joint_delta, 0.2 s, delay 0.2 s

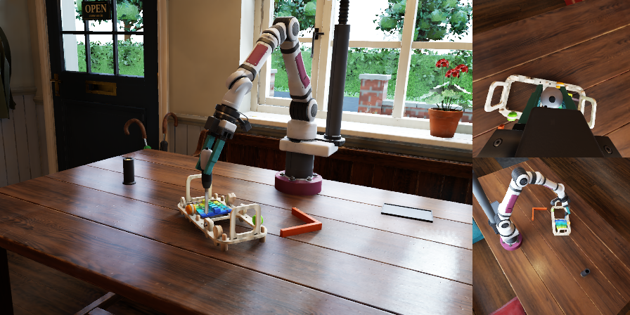R joints 7 26 104 -28 33 27, 477 -99 170, 37 -21 -91, -45 -89 2, 35. Camera 1375 488 471, -85 -46 -24, -49 87 3

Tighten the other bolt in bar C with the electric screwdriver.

R501502502502494503466
